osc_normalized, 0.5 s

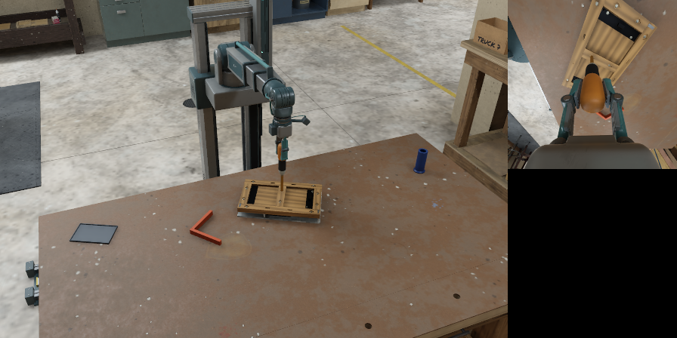R 685 -6 218, 1 0 -100, 100 4 1, 34. Base. Camera 2134 -567 1209, -79 25 -56, 31 95 -2

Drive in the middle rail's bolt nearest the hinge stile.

[0.000, 0.000, 0.000, 0.000, 0.000, 0.000, 1.00, 0.000, 0.000, 0.000]
